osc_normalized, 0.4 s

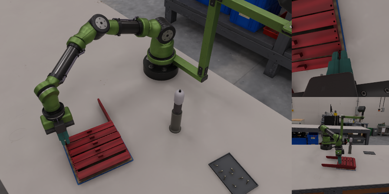R 572 104 69, 3 14 -99, 97 -25 0, 5. Camera 744 731 910, -45 -51 -73, -75 67 0

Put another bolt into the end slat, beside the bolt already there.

[0.000, 0.000, -0.011, 0.000, 0.000, 0.000, 1.00]
